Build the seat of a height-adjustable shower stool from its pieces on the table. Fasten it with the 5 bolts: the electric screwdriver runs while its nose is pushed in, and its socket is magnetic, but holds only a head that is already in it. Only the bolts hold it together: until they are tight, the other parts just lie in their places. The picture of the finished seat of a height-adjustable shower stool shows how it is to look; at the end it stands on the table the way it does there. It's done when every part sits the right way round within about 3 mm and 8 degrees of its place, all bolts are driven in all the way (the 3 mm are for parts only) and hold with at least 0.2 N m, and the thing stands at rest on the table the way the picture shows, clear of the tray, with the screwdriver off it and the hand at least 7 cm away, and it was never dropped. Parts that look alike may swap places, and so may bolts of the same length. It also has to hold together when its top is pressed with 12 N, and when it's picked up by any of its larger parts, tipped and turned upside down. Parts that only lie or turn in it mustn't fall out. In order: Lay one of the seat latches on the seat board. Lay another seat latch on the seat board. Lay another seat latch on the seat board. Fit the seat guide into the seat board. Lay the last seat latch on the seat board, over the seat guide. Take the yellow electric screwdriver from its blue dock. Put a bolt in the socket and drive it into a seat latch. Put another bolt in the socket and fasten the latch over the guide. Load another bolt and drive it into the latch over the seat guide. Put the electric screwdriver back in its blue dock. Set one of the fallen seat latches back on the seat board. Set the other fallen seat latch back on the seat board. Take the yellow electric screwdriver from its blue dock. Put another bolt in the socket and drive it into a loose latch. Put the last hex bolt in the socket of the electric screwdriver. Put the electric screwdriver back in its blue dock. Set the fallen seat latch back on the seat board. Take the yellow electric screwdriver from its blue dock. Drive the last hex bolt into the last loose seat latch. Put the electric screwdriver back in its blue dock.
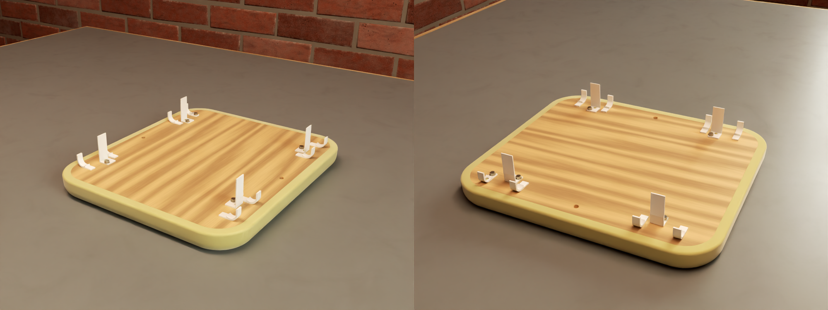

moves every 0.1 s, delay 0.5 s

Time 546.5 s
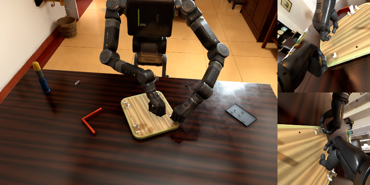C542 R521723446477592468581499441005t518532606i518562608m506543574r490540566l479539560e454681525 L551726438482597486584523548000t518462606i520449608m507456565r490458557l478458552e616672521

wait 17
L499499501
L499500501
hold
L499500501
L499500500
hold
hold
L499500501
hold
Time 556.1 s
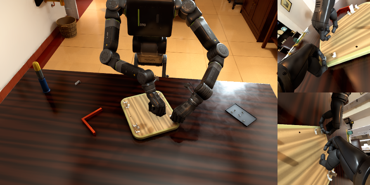C542 R521723446477592468581499441005t518532606i518562608m506543574r490540566l479539560e454681525 L551727438481597486584523548000t518462606i519449608m507456565r490458557l478458552e615672521

hold
hold
hold
hold
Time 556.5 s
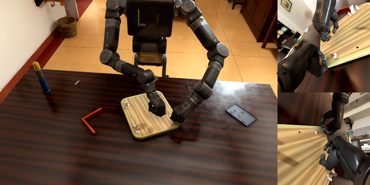C542 R521723446477592468581499441005t518533606i518562608m506543574r490540566l479539560e454681525 L551726438482597486584523548000t518462606i519449608m507456565r490458557l478458552e615672521

hold
hold
Lt500496498
Li501504498
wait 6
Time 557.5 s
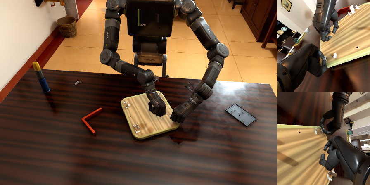C542 R521723446477592468581499441005t518533606i518562608m506543574r490540566l479539560e454681525 L551726438482597486584523548000t518462606i519449608m507456565r490458557l478458552e615672521

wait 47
L500499502498501499500
L500499503496501498500
L500499502496500497500
L499499501497500498500
L499499501498500499500
hold
L499499501
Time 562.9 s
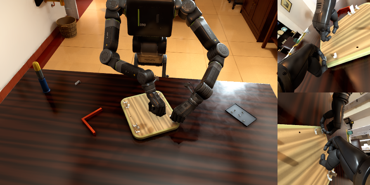C542 R521723446477592468581499441005t518533606i518562608m506543574r490540566l479539560e454681525 L551726438482597485585523548000t518462606i520449608m507456565r490458557l478458552e615672521

Lt501497499
L499500500
hold
L499500501
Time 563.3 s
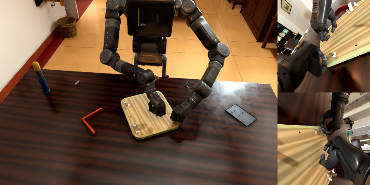C542 R521723446477592468581499441005t518533606i518562608m506543574r490540566l479539560e454681525 L551726438484597481586523546000t518462606i520449608m507456565r490458557l478458552e617672522

L499500501
L499500501
L499500501
hold
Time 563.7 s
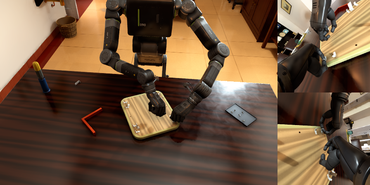C542 R521723446477592468581499441005t518532606i518562608m506543574r490540566l479539560e454681525 L551727438485597481586523546000t518462606i520449608m507456565r490458557l478458552e616672522

hold
hold
hold
hold
